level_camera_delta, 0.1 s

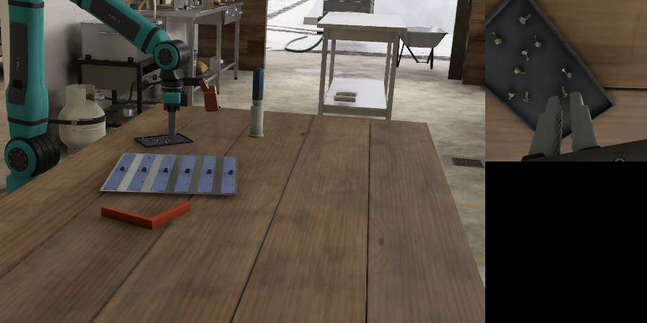R -193 475 1888, 0 100 0, -7 0 100, 11. Base. Camera 502, 1 29 96, 100 -3 0

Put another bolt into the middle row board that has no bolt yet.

R500501501500501500500 B500500500
